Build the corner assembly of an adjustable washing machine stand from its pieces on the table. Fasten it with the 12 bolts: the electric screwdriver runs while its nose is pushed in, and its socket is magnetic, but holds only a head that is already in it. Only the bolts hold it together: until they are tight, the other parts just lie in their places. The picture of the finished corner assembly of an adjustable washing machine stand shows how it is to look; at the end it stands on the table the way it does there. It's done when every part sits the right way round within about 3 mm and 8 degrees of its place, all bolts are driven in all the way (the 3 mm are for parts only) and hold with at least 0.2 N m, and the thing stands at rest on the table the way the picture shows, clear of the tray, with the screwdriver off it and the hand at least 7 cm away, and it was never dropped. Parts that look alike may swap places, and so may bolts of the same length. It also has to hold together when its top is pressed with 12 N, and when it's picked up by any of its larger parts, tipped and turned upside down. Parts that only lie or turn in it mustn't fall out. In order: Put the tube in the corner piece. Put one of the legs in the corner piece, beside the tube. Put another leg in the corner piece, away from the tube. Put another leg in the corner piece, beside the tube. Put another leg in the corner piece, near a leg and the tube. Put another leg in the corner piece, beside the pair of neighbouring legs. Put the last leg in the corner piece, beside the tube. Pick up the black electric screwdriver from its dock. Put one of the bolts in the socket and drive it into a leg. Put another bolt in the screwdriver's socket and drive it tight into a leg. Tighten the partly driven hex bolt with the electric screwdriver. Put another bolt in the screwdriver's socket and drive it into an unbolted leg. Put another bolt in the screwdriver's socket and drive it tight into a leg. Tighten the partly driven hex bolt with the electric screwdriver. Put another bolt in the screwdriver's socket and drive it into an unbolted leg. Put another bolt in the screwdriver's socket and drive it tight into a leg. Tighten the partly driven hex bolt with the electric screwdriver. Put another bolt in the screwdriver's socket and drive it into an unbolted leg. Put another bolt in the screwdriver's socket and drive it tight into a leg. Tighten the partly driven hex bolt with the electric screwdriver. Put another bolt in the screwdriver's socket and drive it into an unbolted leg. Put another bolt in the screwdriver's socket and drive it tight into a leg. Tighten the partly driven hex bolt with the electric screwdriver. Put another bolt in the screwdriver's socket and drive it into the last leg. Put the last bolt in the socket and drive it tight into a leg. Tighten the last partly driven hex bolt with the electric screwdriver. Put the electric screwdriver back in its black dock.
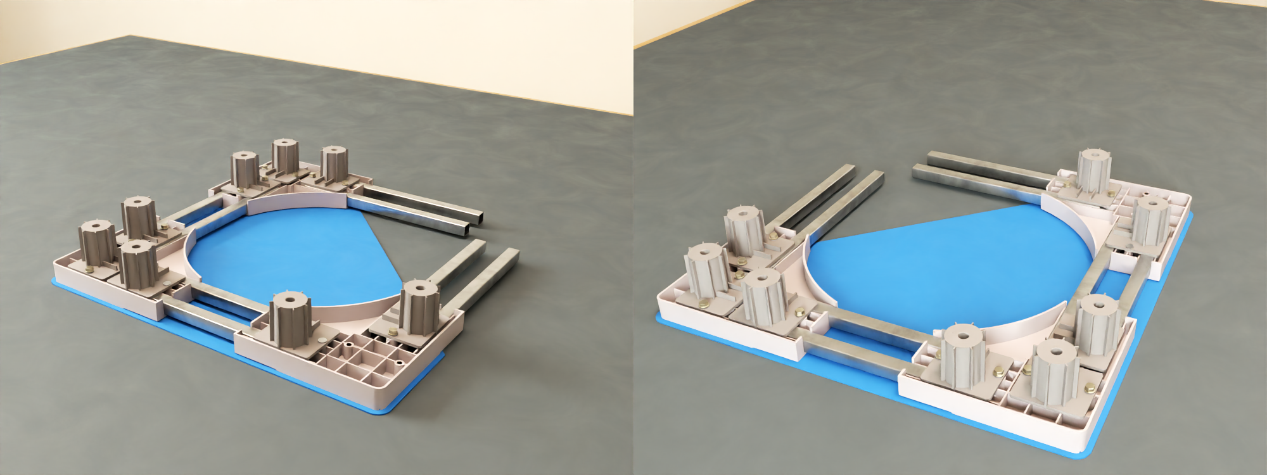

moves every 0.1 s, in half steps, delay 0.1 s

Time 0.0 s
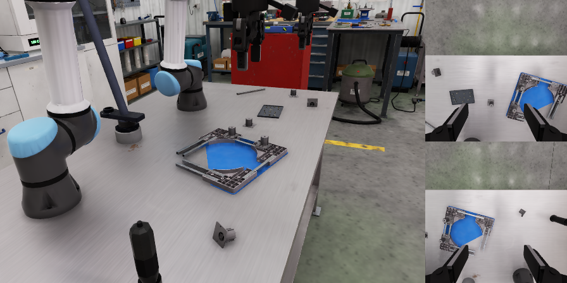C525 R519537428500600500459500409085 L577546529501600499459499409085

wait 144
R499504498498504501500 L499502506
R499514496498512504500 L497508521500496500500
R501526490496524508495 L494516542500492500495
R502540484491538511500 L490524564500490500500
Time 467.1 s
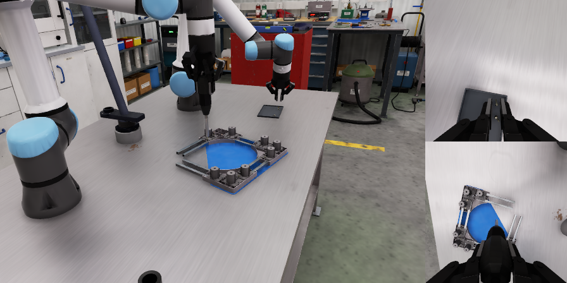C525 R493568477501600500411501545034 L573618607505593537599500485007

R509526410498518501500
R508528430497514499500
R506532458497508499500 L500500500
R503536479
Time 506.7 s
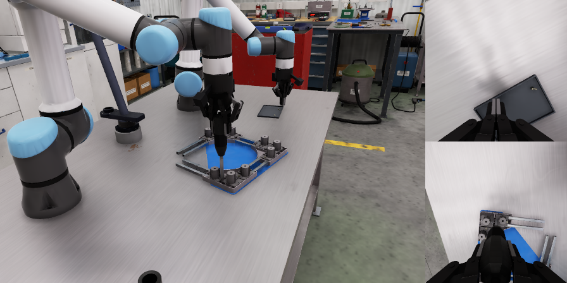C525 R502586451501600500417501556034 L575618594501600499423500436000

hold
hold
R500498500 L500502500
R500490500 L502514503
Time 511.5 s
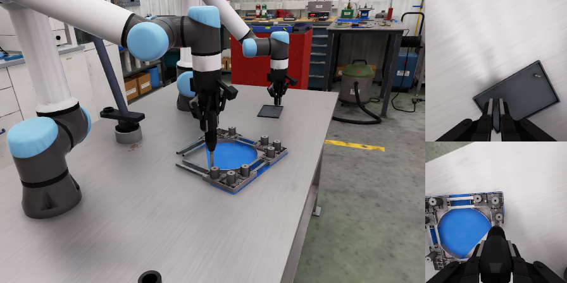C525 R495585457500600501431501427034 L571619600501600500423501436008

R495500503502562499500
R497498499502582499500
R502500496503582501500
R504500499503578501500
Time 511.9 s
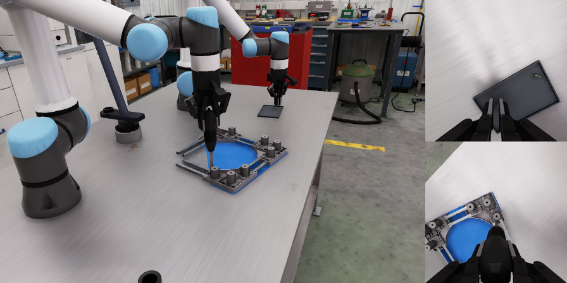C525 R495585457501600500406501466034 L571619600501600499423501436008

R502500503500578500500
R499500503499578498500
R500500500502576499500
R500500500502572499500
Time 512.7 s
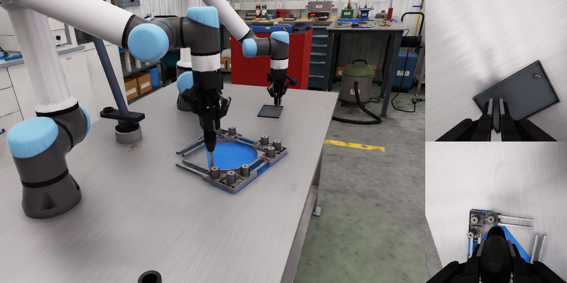C525 R495585457501600499418502557034 L571619600501600499423501436008

hold
hold
hold
hold
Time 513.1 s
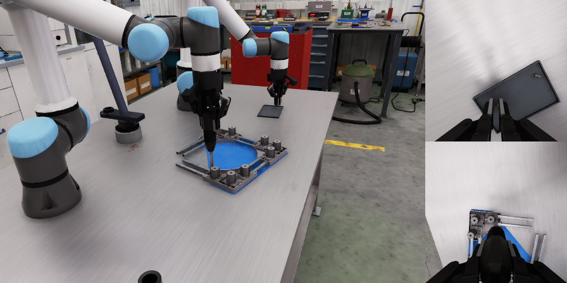C525 R495585457501600499418502557034 L571619600501600500423501436008

hold
hold
hold
hold
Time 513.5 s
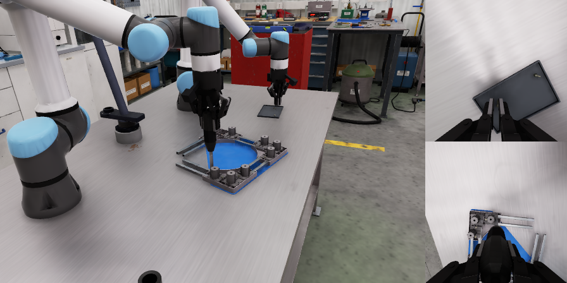C525 R495585457501600499418502557034 L571619600501600500423501436008

hold
hold
hold
hold
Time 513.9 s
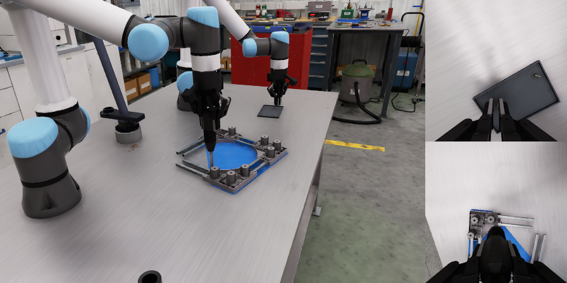C525 R495585457501600499418502557034 L571619600501600500423501436008

hold
hold
hold
hold
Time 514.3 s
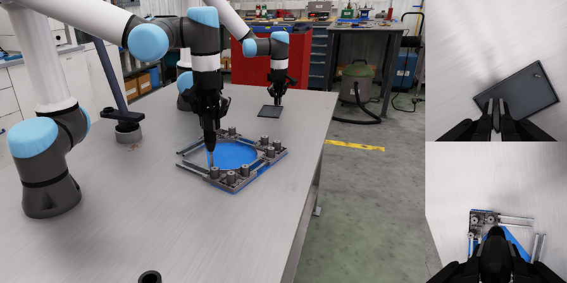C525 R495585457501600499418502557034 L571619600501600500423501436008

hold
hold
hold
hold
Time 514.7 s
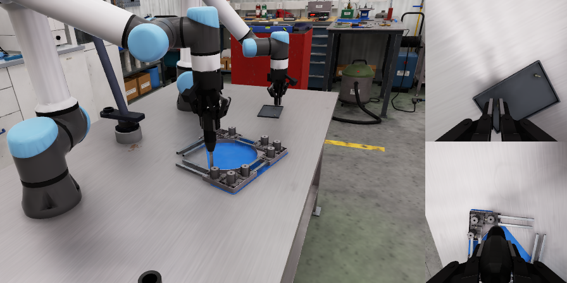C525 R495585457501600499418502557034 L571619600501600500423501436008

hold
hold
hold
hold
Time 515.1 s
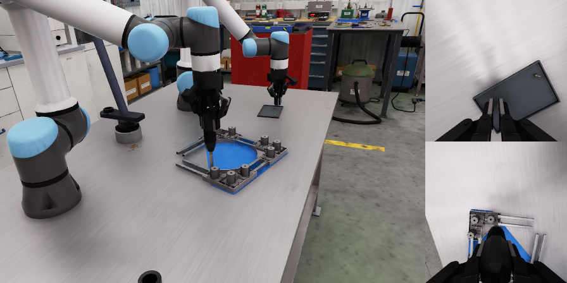C525 R495585457501600499418502557034 L571619600501600500423501436008

hold
hold
R500502500 L498506501499500498500
R500506500 L497514499496500498500
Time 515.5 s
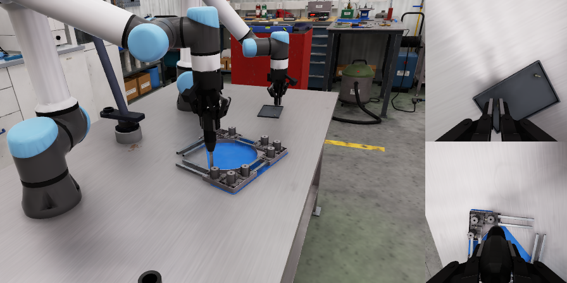C525 R495585457501600499418502557034 L571619600501600499423501436008

R500508500 L494518499495500496500
R500508500 L494518499495500496500
R498508501 L496516501
L497514499499500498500
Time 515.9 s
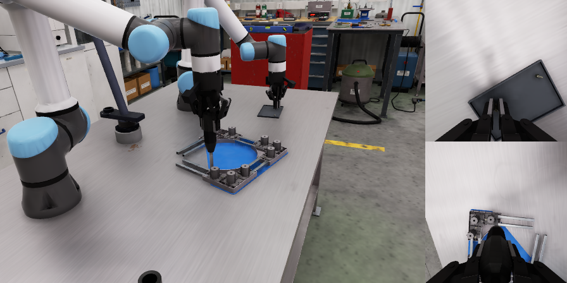C525 R495586457501600499418502557034 L570623600503600496423500436008

R500506500 L499512498
L500512500
R500506500 L500510500
hold
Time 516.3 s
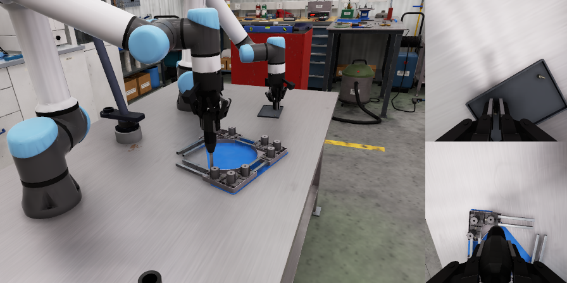C525 R495586457501600499418502557034 L569625600504600496423501436008

R498506501
L500510500499500498495
hold
R499506498 L501510502500500500500
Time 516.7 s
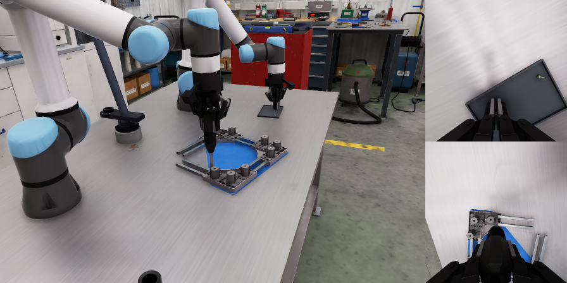C525 R495586458501600499418502557034 L569625600504600496423501436002

hold
hold
hold
R500506500
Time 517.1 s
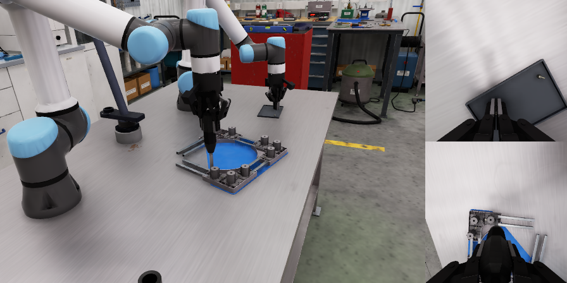C525 R495586457502600499418502557034 L569625600504600496423500436002

L500498500
L500484500
L498482501
hold
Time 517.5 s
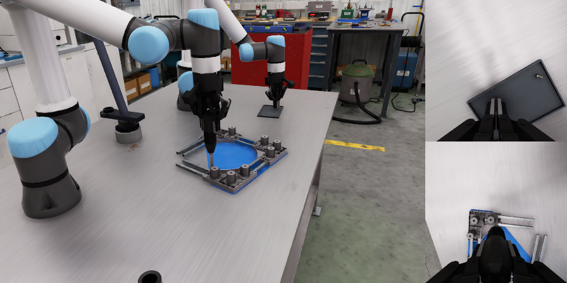C525 R495586457501600499418502557034 L569623600505600496423501436002

L500498500
hold
R498508501
hold
R500506500
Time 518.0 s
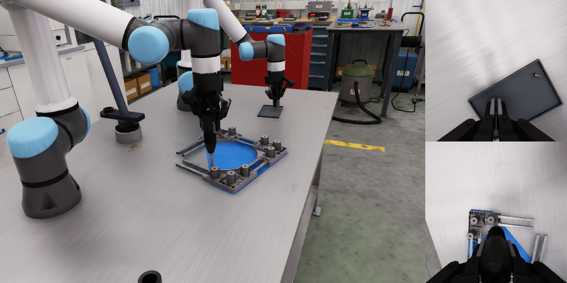C525 R495586457501600499418502557034 L569622600504600496423501436002

hold
hold
hold
R497502499
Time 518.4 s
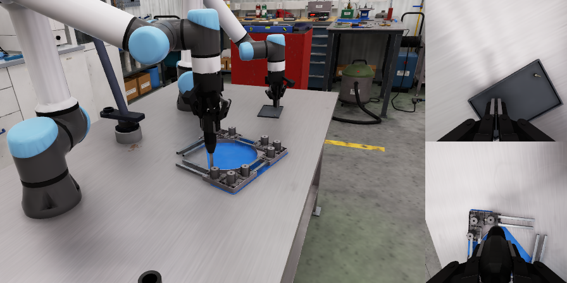C525 R495586457501600499418502557034 L569622600504600496423501436002

R498496501
R500496500
R500500500
hold
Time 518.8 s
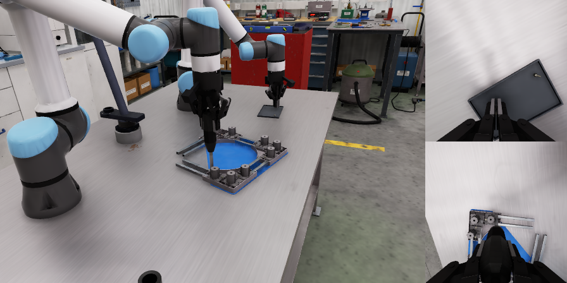C525 R495585457501600499418502557034 L569622600504600496423501436002

hold
hold
hold
hold
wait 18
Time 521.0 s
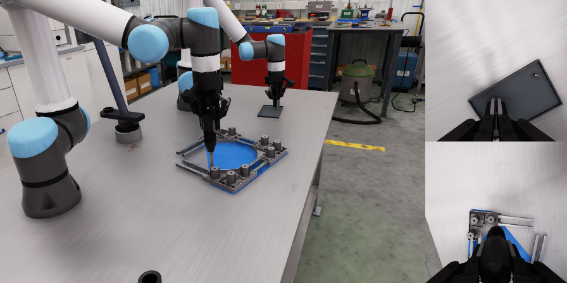C525 R495585457501600499418502557034 L569622600504600496423501436002

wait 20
R500498500 L500498500
R500482500 L502482499
R498462501501498502500 L502468496499498503500
R505444511501494502500 L497464481497490514500
R517438525500492500500 L492468462495480525500
